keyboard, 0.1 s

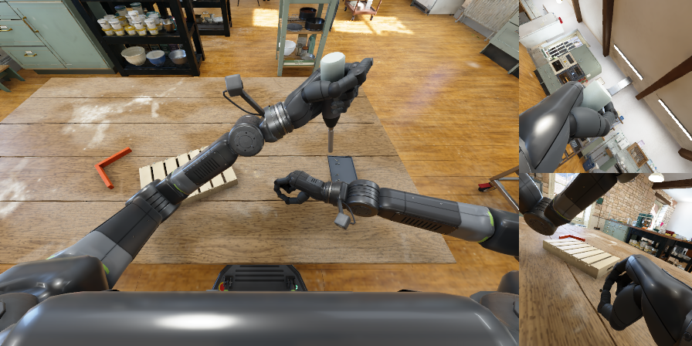R 58 487 223, -62 78 -2, -61 -47 64, 0, tips 18 41 105, 20 54 107, 7 45 63, -10 43 56, -22 42 51. L 169 145 246, 79 -37 -49, -42 24 -87, 0, tips 35 -63 103, 20 -36 69, 5 -35 69, -9 -31 65, -21 -29 64. Base. Head 0 53. Camera 1324, 0 85 53, 100 0 0

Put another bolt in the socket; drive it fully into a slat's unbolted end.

R> d2 r2 w4 k2 e2 j3
